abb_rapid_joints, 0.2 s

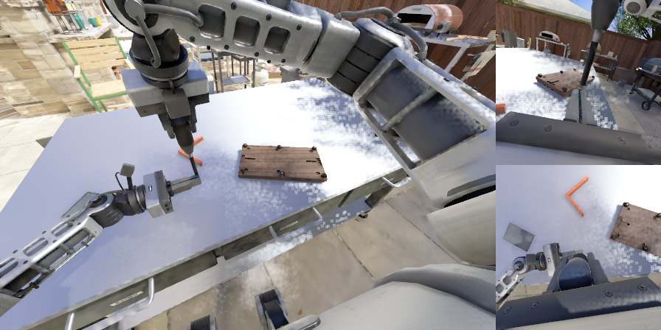R joints 101 14 -77 97 -96 98 -109, 443 17 273, 32 6 -95, 20 -98 0, 34. L joints 33 43 -56 97 -37 36 -94, 441 24 110, 18 -98 -5, -98 -18 0, 2. Torso joints 347. Base. Head -18 45. Camera 118 -25 463, 67 -21 -71, -30 -95 0
T_ROB_R: MoveAbsJ [100.6,13.6,-77.4,97.1,-96.1,97.8,-108.6], vmax, fine, tool0;
T_ROB_R: g_MoveTo 34.2;
T_ROB_L: MoveAbsJ [33.5,43.2,-55.6,97.4,-36.6,36.3,-94.3], vmax, fine, tool0;
T_ROB_L: g_MoveTo 2.1;
Set_torso [347.2];
Set_base [0.0,0.0,0.0];
Set_head [-17.5,44.9];

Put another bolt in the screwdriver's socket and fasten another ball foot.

T_ROB_R: MoveAbsJ [100.6,13.6,-77.3,97.0,-96.0,97.8,-108.7], vmax, fine, tool0;
T_ROB_R: g_MoveTo 24.2;
T_ROB_L: MoveAbsJ [33.5,43.5,-55.7,97.7,-36.7,36.2,-94.1], vmax, fine, tool0;
T_ROB_L: g_MoveTo 4.4;
